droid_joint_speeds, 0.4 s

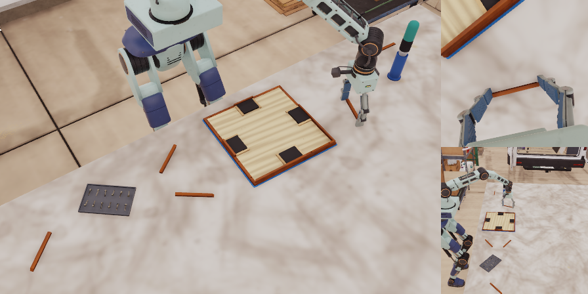R joints -27 70 12 56 -13 54 -30, 583 358 11, 1 2 -100, -93 36 0, 113. Torso joints 355. Base. Camera 1210 -573 1099, -53 34 -78, 55 83 -1

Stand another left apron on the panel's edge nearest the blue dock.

[0.01, -0.04, 0.00, 0.03, 0.00, 0.01, 0.00, 0.24, 0.000, 0.000, 0.000, 0.000]
